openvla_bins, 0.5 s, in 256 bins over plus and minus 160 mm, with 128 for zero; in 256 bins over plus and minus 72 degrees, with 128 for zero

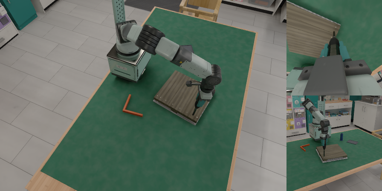R 307 32 1068, -3 56 83, -4 83 -56, 34. Camera 1108, 0 -56 -83

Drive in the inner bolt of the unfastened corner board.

128 130 130 128 128 128 66
